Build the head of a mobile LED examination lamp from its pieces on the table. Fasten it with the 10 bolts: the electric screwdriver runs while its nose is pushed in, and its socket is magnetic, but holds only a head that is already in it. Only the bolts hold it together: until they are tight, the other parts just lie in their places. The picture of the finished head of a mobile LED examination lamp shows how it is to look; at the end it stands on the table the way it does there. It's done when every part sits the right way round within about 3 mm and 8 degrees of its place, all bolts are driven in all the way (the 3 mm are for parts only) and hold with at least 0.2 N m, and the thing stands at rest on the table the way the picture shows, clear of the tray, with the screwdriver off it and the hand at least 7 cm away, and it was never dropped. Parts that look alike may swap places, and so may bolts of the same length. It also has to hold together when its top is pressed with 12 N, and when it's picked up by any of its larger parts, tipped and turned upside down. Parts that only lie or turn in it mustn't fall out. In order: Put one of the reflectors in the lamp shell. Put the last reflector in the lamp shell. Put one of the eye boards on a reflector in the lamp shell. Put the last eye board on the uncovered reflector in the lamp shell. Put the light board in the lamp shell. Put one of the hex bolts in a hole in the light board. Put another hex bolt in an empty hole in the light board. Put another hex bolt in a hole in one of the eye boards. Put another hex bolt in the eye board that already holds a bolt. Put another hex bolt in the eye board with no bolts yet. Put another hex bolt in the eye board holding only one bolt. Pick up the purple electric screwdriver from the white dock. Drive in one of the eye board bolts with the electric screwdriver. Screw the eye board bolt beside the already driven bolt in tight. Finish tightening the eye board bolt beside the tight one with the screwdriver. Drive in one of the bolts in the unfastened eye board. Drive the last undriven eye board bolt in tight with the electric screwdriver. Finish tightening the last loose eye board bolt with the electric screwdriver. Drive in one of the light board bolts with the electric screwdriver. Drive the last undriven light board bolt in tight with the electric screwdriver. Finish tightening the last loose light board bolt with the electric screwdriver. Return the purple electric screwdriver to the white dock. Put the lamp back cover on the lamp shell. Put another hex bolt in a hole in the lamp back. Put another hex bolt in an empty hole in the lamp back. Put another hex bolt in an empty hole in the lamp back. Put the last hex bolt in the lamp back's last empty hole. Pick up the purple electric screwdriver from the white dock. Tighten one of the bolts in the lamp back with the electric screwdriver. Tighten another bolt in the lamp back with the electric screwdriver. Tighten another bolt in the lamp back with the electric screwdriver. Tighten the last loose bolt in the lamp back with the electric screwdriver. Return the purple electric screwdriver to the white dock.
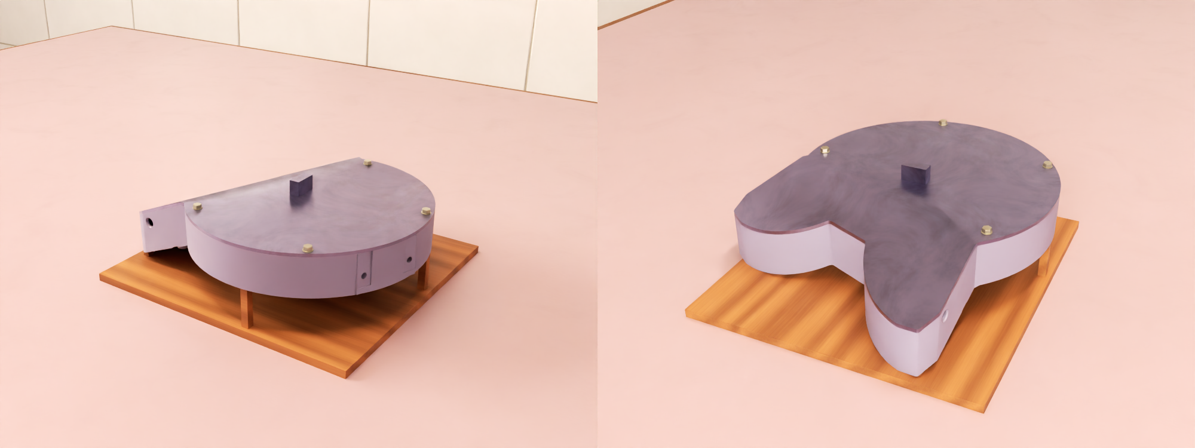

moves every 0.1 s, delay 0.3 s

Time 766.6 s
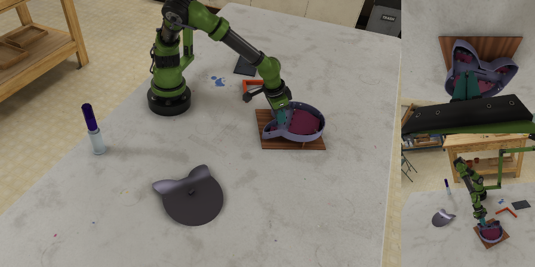C545 R575686456534594505482502598006e491588456

R500509500
R500505499
hold
hold
